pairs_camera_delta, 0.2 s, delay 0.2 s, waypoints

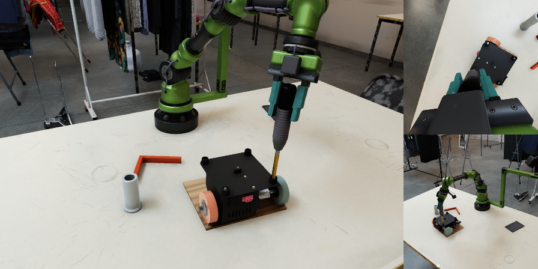R 174 -45 659, -19 96 19, -86 -26 45, 38. Camera 557, 2 -87 -49

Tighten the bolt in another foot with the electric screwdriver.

position x=+0 y=+1 z=+0 grip=-10
